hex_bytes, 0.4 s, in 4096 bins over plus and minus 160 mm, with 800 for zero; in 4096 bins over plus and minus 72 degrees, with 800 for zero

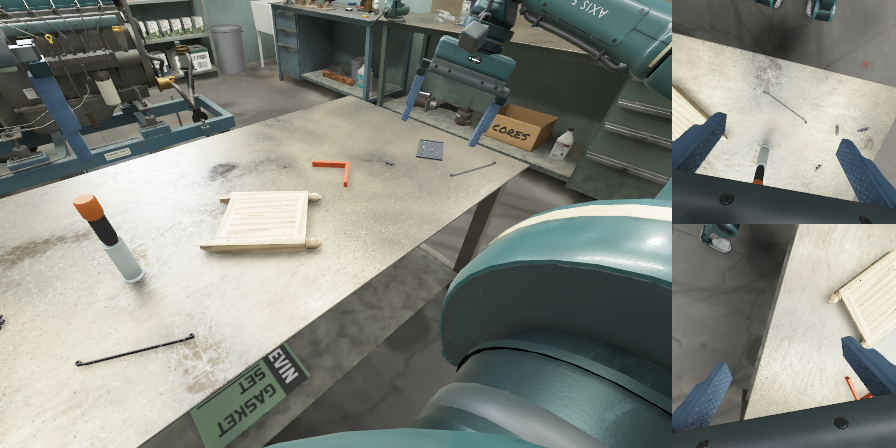R 177 217 504, -26 96 -4, -91 -23 33, 110. L -283 132 222, 0 100 0, -77 0 -64, 110. Base. Head -40 41. Camera 575, 0 66 75, 100 0 0

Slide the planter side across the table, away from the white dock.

66F87CD3980F8A2B35000800800800800800800000800800800800800
